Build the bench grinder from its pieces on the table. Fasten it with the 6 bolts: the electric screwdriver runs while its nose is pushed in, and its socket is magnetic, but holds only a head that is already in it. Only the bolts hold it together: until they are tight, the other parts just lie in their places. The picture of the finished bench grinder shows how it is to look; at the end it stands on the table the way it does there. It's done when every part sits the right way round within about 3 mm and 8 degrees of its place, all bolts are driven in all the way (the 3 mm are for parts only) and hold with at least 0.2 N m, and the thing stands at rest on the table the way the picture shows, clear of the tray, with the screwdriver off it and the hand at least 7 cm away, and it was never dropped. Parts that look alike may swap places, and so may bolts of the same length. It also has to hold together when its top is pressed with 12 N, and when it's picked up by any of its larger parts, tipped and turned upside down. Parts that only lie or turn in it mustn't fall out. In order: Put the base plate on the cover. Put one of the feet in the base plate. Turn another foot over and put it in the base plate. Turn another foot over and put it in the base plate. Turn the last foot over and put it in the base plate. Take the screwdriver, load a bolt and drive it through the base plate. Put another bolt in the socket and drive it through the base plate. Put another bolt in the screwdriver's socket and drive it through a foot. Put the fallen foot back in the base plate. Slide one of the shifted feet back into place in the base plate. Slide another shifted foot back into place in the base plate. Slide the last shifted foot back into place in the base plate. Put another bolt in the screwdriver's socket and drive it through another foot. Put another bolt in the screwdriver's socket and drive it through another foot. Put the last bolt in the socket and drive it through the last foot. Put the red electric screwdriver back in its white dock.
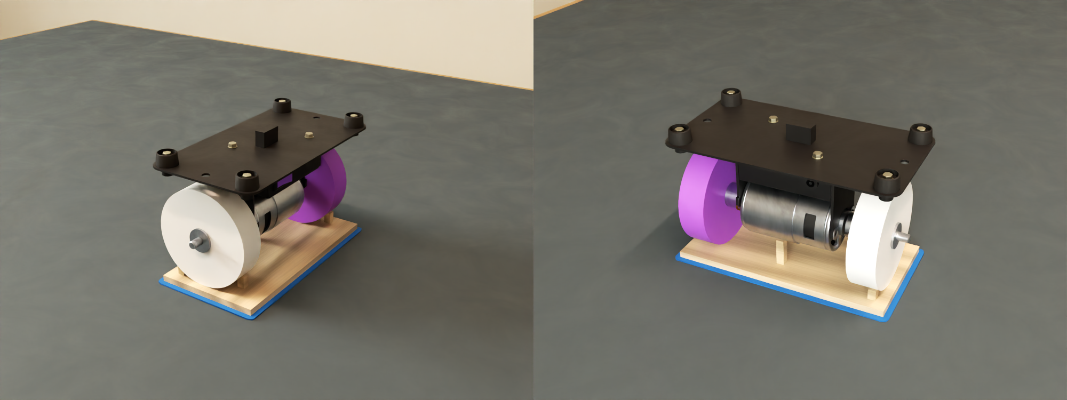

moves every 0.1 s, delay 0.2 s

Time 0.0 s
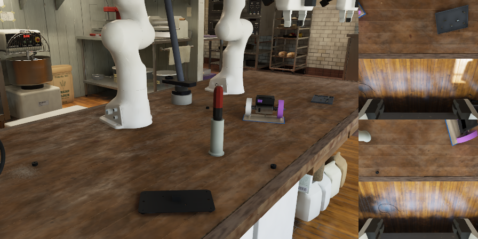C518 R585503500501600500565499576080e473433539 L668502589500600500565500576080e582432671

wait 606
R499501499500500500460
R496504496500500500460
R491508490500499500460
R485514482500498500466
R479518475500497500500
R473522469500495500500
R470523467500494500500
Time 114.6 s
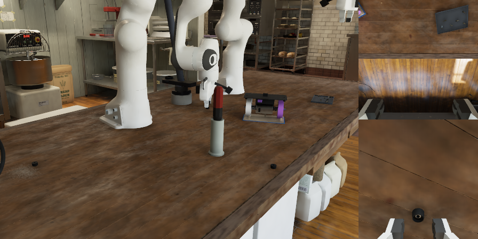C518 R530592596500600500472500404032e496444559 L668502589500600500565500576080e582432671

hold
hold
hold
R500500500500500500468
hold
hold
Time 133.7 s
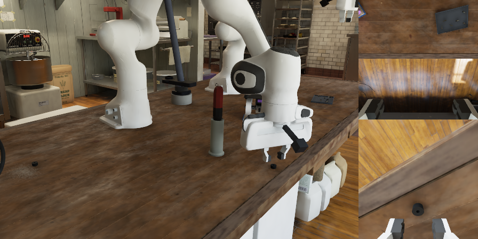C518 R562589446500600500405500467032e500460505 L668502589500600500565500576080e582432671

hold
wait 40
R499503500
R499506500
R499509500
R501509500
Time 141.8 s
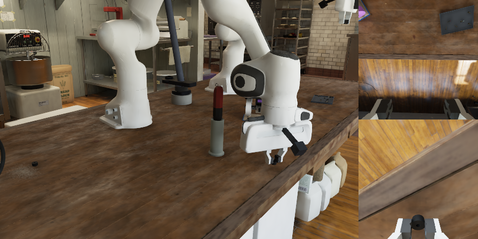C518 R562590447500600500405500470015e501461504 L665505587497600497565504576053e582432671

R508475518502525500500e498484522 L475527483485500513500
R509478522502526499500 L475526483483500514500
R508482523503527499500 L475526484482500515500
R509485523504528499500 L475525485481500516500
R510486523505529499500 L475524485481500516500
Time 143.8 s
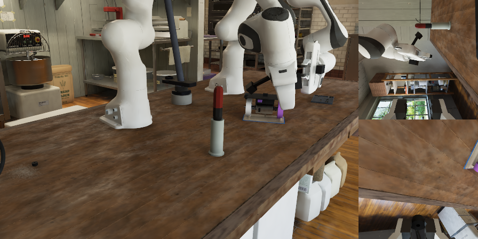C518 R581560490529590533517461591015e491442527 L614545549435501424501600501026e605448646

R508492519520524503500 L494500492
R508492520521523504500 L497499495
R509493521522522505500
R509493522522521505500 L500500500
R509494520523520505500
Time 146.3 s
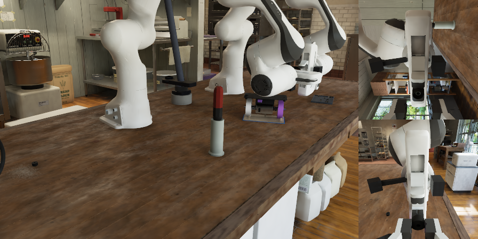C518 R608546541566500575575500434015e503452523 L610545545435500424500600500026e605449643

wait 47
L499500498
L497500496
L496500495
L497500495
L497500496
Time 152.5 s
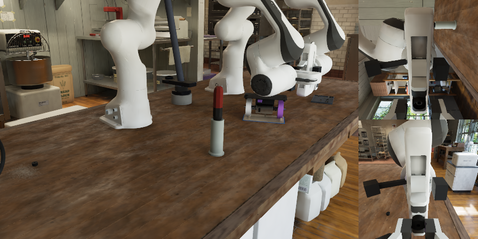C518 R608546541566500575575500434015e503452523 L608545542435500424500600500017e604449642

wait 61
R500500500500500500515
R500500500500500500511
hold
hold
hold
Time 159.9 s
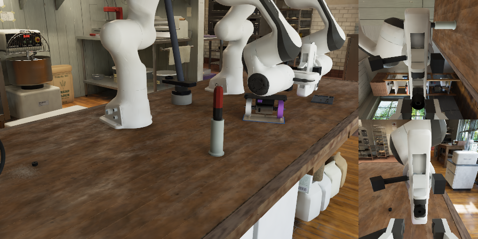C518 R604545537566502575575500434032e501450523 L609545543435500424500600500014e604450642

R462484469491500507500 L501499529513501489500
R461486469490500508500 L485501529517501486500
R461486470489499509500 L472501524520500483500
R460487472489499510500 L469503519521500481500
R459488473489499510500 L467504515522501481500
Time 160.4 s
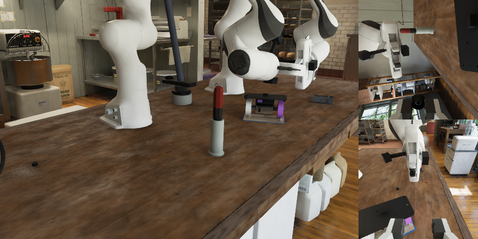C518 R584539521565520573575500434032e486440526 L608546556437526427517597520014e596441651

R458489474489500509500 L467504512523501481500
R458490474488500509500 L467504510523500480500
R458492474488499510500 L468505509522500480500
R459493475489499510500 L469507509521501481500
R459494476489500510500 L470507509520501482500
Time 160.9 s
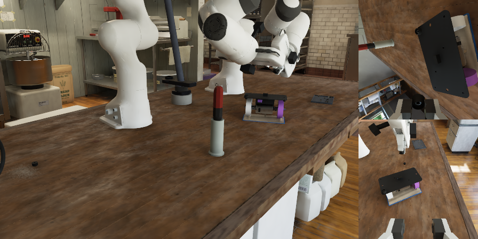C518 R562533507559545567575500434032e467433534 L591548563454571447546570555014e576433664

R460495477489500510500 L470508508519500482500
R461497478489499509500 L471510507518500483500
R460499479490499509500 L472514506517501484500
R458499478489500510500 L474521507517501485500
R455500477488500510500 L478525507515500487500
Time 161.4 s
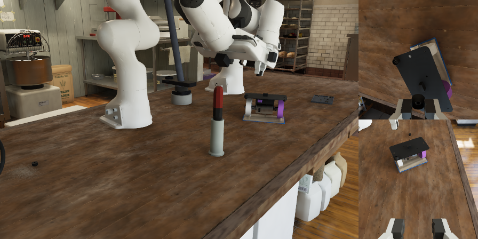C518 R541531495550566556575499434032e453431543 L576553568481596479562529573014e569432667

R455500478488500510500 L488526504511500490500
R454501480489499510500 L496523502507501494500
R452502480490499510500 L499519502
R451503479490500509500 L499512501
R451505480490500509500
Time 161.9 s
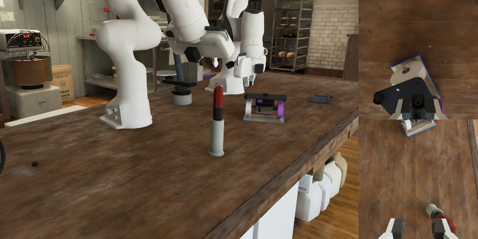C518 R517531484537583542575499434032e443431552 L569565570500600500565500576014e573435656

R451506481490500509500 L500501500
R450508481490500509500
R450510480491500508500
R451513482492500508500
R452513482492500508500
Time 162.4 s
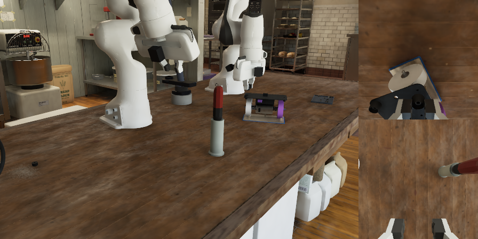C518 R491534474525593527575499434032e440433561 L569568570500600500565500576014e575436654

R451514483492500507500
R450515484493500507500
R450517484493500506500
R451519485494500506500
R451521486494500505500
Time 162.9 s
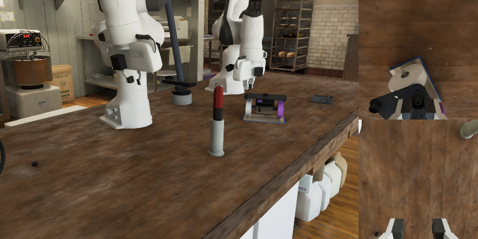C518 R463542464513598513575499434032e442433561 L569568570500600500565501576014e575436654

R451522487495500505500
R450523487495500505500
R450524487495500504500
R451525488496501504500
R453526490497501504500
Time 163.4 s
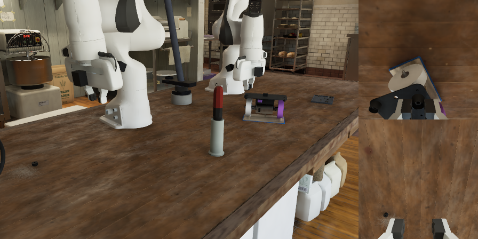C518 R439552458506600506576499435032e444431552 L569568570500600500565500576014e575436654

R455527490497500503500
R455529490497500502500
R456532491
R457535492498501502500
R459537493
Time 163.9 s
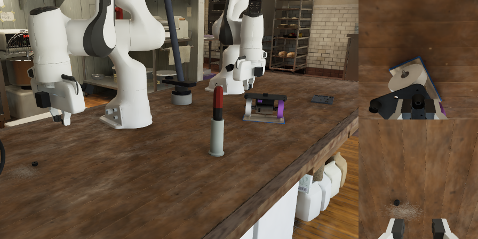C518 R415567453503600501576498435032e445433530 L569568570500600500565500576014e575436654

R465537494499500503500
R473534496
R483529497
R491521498
R498514499
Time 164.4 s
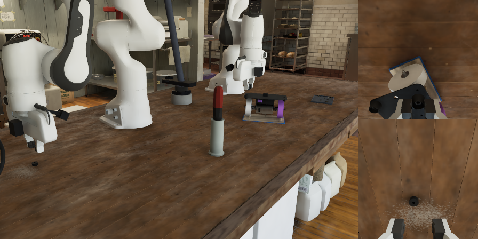C518 R397586450501600500576500435032e444445500 L569568570500600500565500576014e575436654

hold
hold
hold
hold
hold
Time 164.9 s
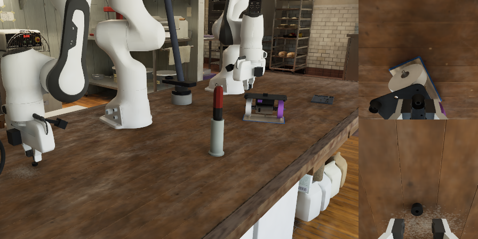C518 R397590450500600500576500435032e442447497 L569568570500600500565500576014e575436654

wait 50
R500502500 L500502500
R500505501 L500505500
R500507501 L500507499
R500508501 L500506499
R500509501 L500504499
R500507502 L500503500
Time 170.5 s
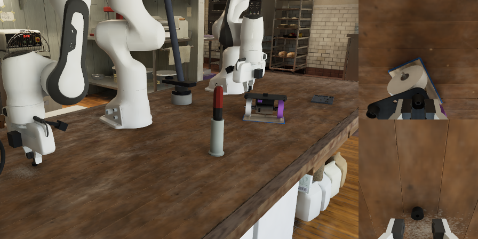C518 R396592450500600499576500434032e442448496 L568570570500600500565500576014e575436652

R500504501 L501502500
hold
R500501500 L500500500
hold
R500500500500500500468
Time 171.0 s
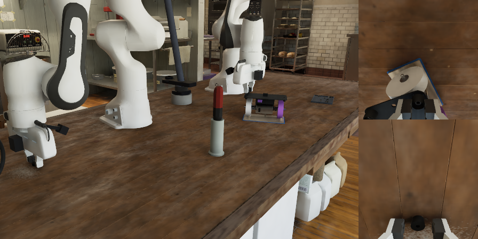C518 R397594450500600500576500435032e441450494 L569571570500600500565500576014e576437651

hold
hold
hold
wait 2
L500500500500500500515
L500500500500500500512
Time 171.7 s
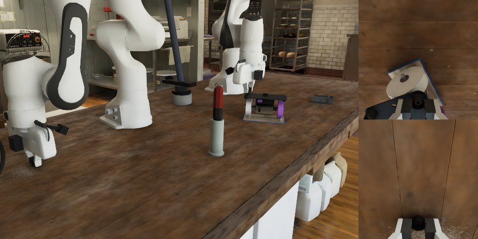C518 R397594450500600500576500435015e441450494 L569571570500600500565500576014e576437651

hold
hold
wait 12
R500498500 L500499500
R500493500 L500494500
R502486500 L500486500499500501500
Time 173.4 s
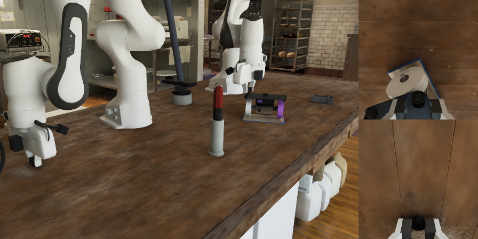C518 R397594451500600500576500435015e441450494 L568571570500600500565500576026e576437651

R509476499501500499500 L502476499497500503500
R518469499502500498500 L506470498493500506500
R528466499504500497500 L515470496488500511500
R535467501505500496500 L523474495485500514500
R537470501505500496500 L528481496483499514500
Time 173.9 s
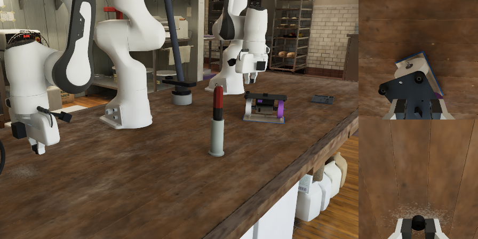C518 R402583450502600501575499434015e445444502 L570560569493599492565511575026e572434659

R537472502505500495500 L528485496483499514500
R538474502506500495500 L529490497483499515500
R540474502506500495500 L530491495481500517500
R544476503507499494500 L530492494480500518500
R546475504507499493500 L531492492480499518500
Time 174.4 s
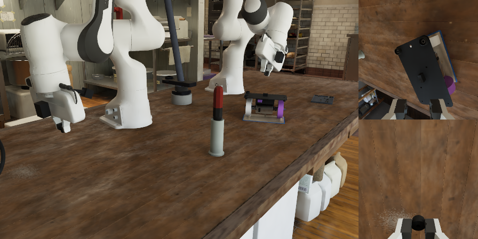C518 R422568451509599510575500434015e448435521 L585551567467586462556551565026e570432667

R547475505507500493500 L531493492479499518500
R547475506507500493500 L532494492479500518500
R548477507508500493500 L532495491479500519500
R547478508508500493500 L533497490479500519500
R548479508508500493500 L534498486480500518500
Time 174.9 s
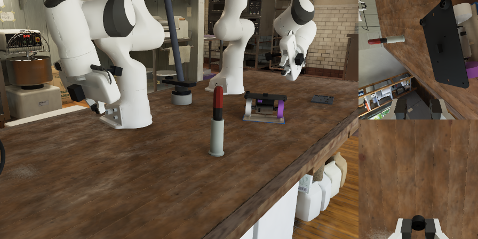C518 R446555453519596522575500434015e447432534 L601547563444551435534586538026e581434662

R547480507508500492500 L533498482481500517500
R548482508509499492500 L521499477483500515500e536526472
R549483510509500491500 L506500473486500513500
R549484511508500492500 L493501474491501509500
R546485512508500492500 L488502480
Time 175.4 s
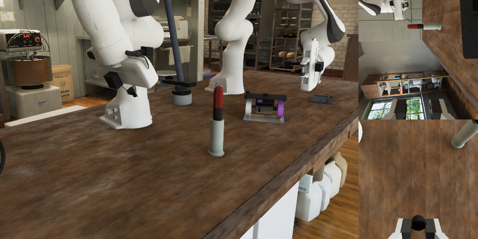C518 R471545458530589535576500434015e447431538 L616545554435508424506600506026e602444649

R546485514509500492500 L487501486499500502500
R547486516509500491500 L488501489
R548488516509500491500 L493501493
R548489515509500491500
R549490516509500492500
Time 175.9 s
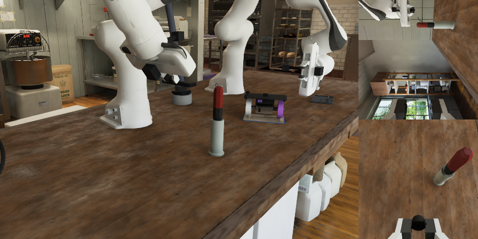C518 R496538465541577548576500435015e449431538 L611546545435500424500600500026e605450643

R549491517509500492500
R548492519509501492500
R548492519509501491500
R548493520509500491500
R548494521509500492500
